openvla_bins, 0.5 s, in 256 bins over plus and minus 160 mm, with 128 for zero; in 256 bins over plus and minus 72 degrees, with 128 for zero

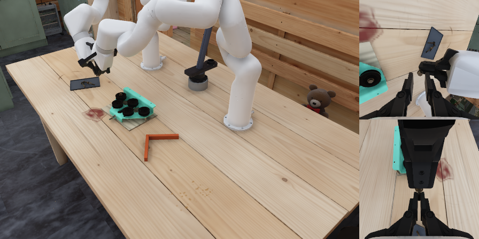R -386 -230 1394, 42 90 5, -78 39 -49, 5. L -352 -234 1333, -34 40 85, -53 -83 18, 23. Camera 810, 0 -79 -62

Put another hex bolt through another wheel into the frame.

128 128 128 128 128 128 0 120 133 143 128 128 128 67
